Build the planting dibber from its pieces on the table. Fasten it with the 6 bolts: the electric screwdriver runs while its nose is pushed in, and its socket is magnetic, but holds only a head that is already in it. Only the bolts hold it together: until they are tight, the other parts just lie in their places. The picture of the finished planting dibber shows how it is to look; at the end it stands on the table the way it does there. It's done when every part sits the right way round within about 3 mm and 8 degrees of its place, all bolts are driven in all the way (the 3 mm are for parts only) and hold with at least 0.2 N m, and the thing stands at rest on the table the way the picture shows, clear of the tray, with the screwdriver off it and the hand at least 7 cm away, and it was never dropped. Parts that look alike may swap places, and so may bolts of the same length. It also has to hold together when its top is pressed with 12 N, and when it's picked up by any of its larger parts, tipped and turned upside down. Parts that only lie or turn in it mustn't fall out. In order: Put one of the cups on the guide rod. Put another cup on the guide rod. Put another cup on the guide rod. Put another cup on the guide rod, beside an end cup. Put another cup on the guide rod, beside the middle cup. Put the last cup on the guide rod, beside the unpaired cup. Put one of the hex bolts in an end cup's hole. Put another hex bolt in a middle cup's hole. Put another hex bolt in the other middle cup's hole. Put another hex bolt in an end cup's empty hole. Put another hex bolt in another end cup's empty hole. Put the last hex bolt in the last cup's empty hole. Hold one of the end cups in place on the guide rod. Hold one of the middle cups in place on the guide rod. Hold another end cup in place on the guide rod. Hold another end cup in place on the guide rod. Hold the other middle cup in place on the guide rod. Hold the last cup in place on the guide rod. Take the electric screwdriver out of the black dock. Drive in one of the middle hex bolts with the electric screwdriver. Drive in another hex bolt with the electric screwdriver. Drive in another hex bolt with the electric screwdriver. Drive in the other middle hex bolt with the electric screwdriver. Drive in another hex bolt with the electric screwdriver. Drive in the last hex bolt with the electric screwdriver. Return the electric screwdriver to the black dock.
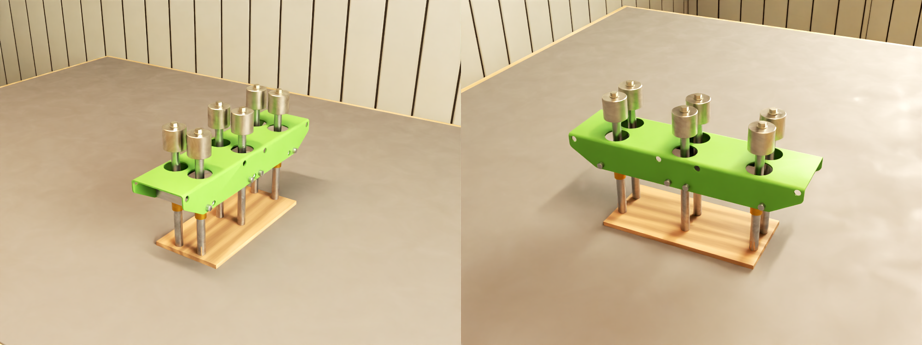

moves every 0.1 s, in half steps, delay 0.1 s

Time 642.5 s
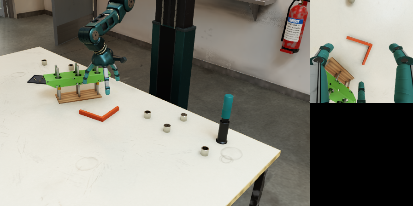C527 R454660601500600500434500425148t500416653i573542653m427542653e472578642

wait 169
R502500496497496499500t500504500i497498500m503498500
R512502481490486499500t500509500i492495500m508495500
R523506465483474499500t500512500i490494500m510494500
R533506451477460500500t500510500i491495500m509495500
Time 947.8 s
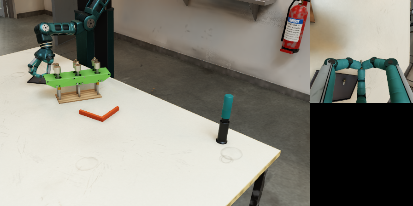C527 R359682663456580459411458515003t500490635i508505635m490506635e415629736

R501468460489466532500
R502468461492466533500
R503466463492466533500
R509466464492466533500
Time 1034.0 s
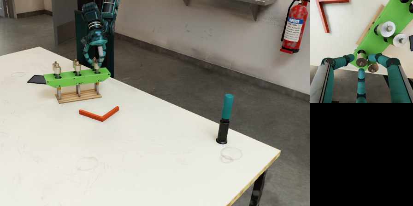C527 R441653653500600500453500588041t500471653i525515652m475515653e444632724

R491454496
R471450487
R448454476
R429480468
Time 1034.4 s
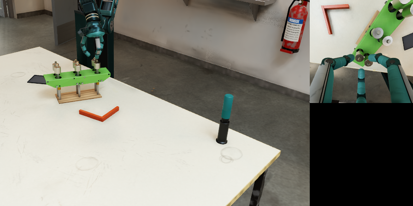C527 R437643651500600500453500588041t500471653i525515652m475515653e442627719

R423508470
R435526474
R453530480
R471528487
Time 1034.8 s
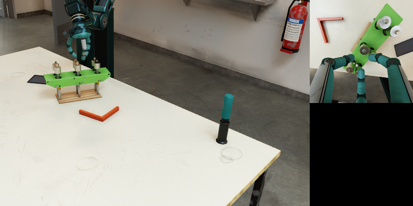C527 R422645645501600501453500588041t500471653i525515652m475515653e434621714

R486520492
R493510497
R498504501
hold
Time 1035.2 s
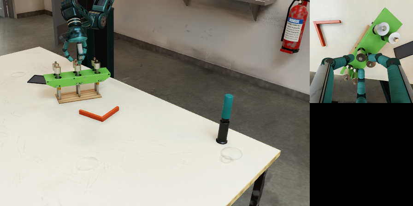C527 R419649644500600500453500588041t500471653i525515652m475515653e432620715

hold
hold
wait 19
R500508500500498500500
R500520500
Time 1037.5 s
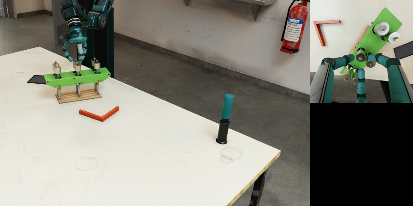C527 R419649644500600500453500588041t500471653i525515652m475515653e432621715

R500526500501498502500
R500524500
R502518499
R502512499
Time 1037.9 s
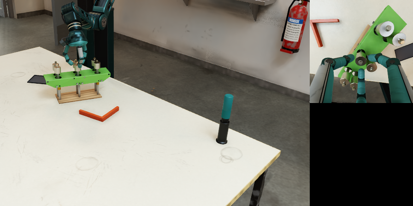C527 R419654644500600501452499588041t500471653i525515652m475515653e433622716

R502506499
R500504500
R500502500
hold
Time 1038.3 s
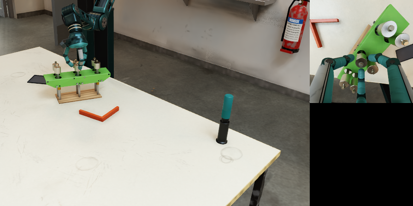C527 R419656644499600500452499588041t500471653i525515652m475515653e433622716

Rt500503500i498499501m503498500
Rt500505500i497498501m505497500
Rt500505500i496498500
Rt500505500i495497500m505497500
Rt500505500i495497500m505497500
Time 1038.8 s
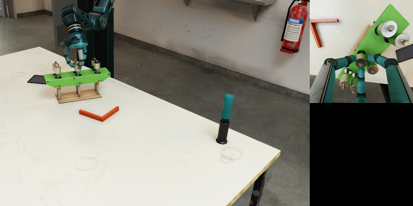C527 R419656644499600500452499588033t500476653i522513653m479512653e433622716

Rt500503500i495497500m505497500
Rt500499500i499500500m505497500
Rt500503499i496498499m503498499
Rt500507497i492495496m506496496
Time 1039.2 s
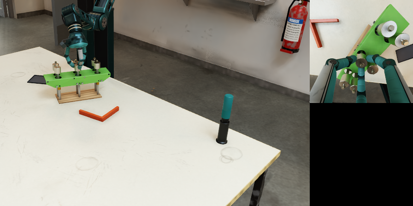C527 R419656644499600500452499588028t500477653i520512654m482510654e433622716

Rt500511496i488493494m510494494
Rt500509496
hold
hold
